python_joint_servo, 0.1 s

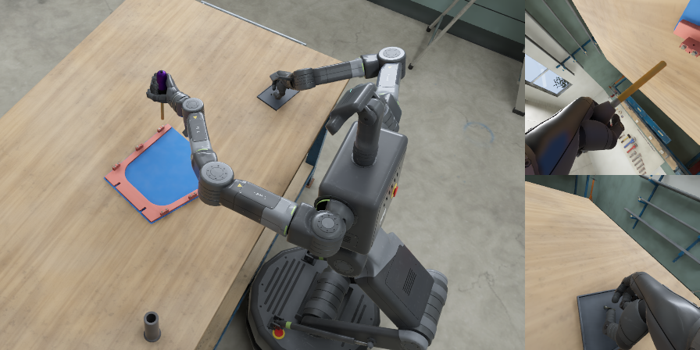R joints 56 82 -64 119 34 -71 108, 470 -439 11, 21 11 -97, 58 -81 3, 5, tips 18 33 106, 18 61 107, 6 44 74, -10 40 66, -21 39 60. L joints 96 2 -98 55 8 -31 -4, 793 -56 196, 96 27 -9, -25 96 15, 0, tips 36 -63 103, 20 -35 71, 6 -34 71, -9 -30 67, -21 -29 65. Torso joints 191. Base. Camera 1 1078 1631, 17 -57 -80, -89 -43 12
right.servo_j([0.970, 1.423, -1.125, 2.070, 0.594, -1.233, 1.879])
right.gripper.move(0.005)
right.move_thumb(0.018, 0.033, 0.106)
right.move_index(0.018, 0.061, 0.107)
right.move_middle(0.006, 0.044, 0.074)
right.move_ring(-0.010, 0.040, 0.066)
right.move_little(-0.021, 0.039, 0.060)
left.servo_j([1.682, 0.043, -1.707, 0.961, 0.132, -0.538, -0.068])
left.gripper.move(0.000)
left.move_thumb(0.036, -0.063, 0.103)
left.move_index(0.020, -0.035, 0.071)
left.move_middle(0.006, -0.034, 0.071)
left.move_ring(-0.009, -0.030, 0.067)
left.move_little(-0.021, -0.029, 0.065)
torso.move(0.191)
base.move(0.000, 0.000, 0.000)

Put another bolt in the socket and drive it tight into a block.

right.servo_j([0.958, 1.415, -1.131, 2.062, 0.578, -1.224, 1.889])
right.move_ring(-0.010, 0.040, 0.065)
left.servo_j([1.684, 0.043, -1.709, 0.960, 0.145, -0.536, -0.073])
left.move_thumb(0.034, -0.065, 0.102)
left.move_index(0.021, -0.044, 0.057)
left.move_middle(0.005, -0.044, 0.058)
left.move_ring(-0.010, -0.041, 0.053)
left.move_little(-0.021, -0.039, 0.046)
